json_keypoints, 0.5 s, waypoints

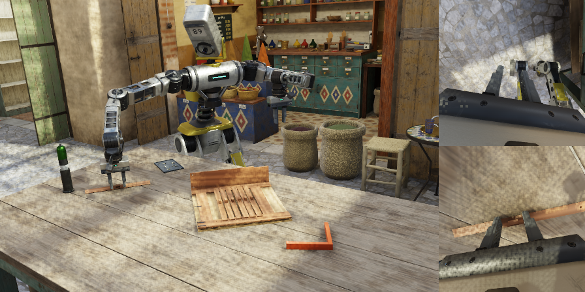R 312 -616 23, -20 5 -98, -27 -96 1, 40. L 333 198 152, 1 0 -100, -19 -98 0, 32. Base. Camera 1932 -1020 677, -84 46 -30, 50 87 -6
{"right": {"points": [336.0, -621.8, 140.2, 320.1, -586.8, 22.7, 303.9, -644.6, 23.0]}, "left": {"points": [330.9, 198.3, 271.8, 327.6, 172.9, 151.8, 337.5, 223.7, 151.9]}, "base": [0.0, 0.0, 0.000]}

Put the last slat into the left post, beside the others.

{"right": {"points": [323.6, -619.1, 140.3, 309.0, -583.9, 22.6, 292.6, -641.5, 22.7]}, "left": {"points": [330.2, 199.0, 271.8, 327.1, 173.5, 151.8, 336.5, 224.4, 151.9]}}
